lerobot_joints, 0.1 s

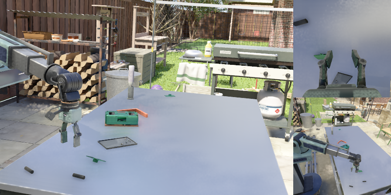R joints 29 81 101 101 0 -81 -96, 624 -315 76, 2 0 -100, -92 38 -1, 56. Torso joints 675. Base. Camera 1148 -1490 555, -19 95 -23, 98 21 5
{"j1.pos": 28.9, "j2.pos": 81.2, "j3.pos": 101.4, "j4.pos": 101.4, "j5.pos": 0.1, "j6.pos": -81.3, "j7.pos": -96.3, "grip.pos": 58, "t1.pos": 675.0, "forward.pos": 0.0, "left.pos": 0.0, "turn_left.pos": 0.0}

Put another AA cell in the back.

{"j1.pos": 33.5, "j2.pos": 81.1, "j3.pos": 116.1, "j4.pos": 116.2, "j5.pos": 0.3, "j6.pos": -81.3, "j7.pos": -107.0, "grip.pos": 58, "t1.pos": 675.0, "forward.pos": 0.0, "left.pos": 0.0, "turn_left.pos": 0.0}
